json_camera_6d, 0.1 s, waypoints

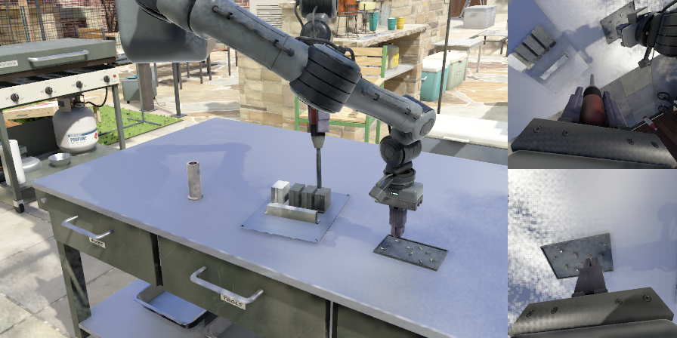R 338 142 1121, 10 91 41, -80 -17 57, 2. L 154 -99 1126, 4 99 11, 26 9 -96, 35. Base. Camera 601, -3 -93 -36
{"right": {"position": [0.338, 0.142, 1.121], "rotation": [-0.587, 0.387, -0.711, -0.803, -0.171, 0.570], "gripper": 0.002}, "left": {"position": [0.154, -0.099, 1.126], "rotation": [0.965, -0.066, 0.255, 0.260, 0.095, -0.961], "gripper": 0.035}, "base": [0.000, 0.000, 0.000]}

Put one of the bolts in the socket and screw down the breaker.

{"right": {"position": [0.332, 0.136, 1.119], "rotation": [-0.485, 0.451, -0.750, -0.863, -0.111, 0.492], "gripper": 0.000}, "left": {"position": [0.153, -0.098, 1.126], "rotation": [0.965, -0.065, 0.255, 0.260, 0.094, -0.961], "gripper": 0.010}, "base": [0.000, 0.000, 0.001]}
